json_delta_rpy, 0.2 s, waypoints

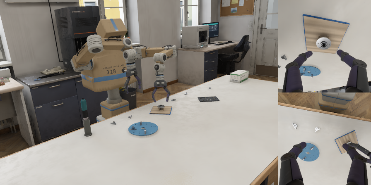R 373 -68 196, 2 2 -100, -12 99 2, 103, tips 0 -60 146, 0 60 147. L 441 120 79, 23 -20 -95, 66 75 0, 69, tips 0 43 146, 0 -43 146. Base. Camera 1538 -956 643, -74 60 -31, 64 77 -7

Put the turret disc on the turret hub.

{"right": {"position": {"x": 88.4, "y": -86.1, "z": -56.2}, "rotation": {"roll": 2.7, "pitch": -6.8, "yaw": 20.5}, "grip": 0.51, "thumb": {"thumb_x": 0.0, "thumb_y": 15.2, "thumb_z": 0.2}, "index": {"index_x": 0.0, "index_y": -26.0, "index_z": 0.1}}, "left": {"position": {"x": 0.3, "y": -0.3, "z": 0.5}, "rotation": {"roll": 0.0, "pitch": -0.1, "yaw": 0.0}, "thumb": {"thumb_x": 0.0, "thumb_y": -0.3, "thumb_z": 0.0}, "index": {"index_x": 0.0, "index_y": 0.4, "index_z": 0.0}}}
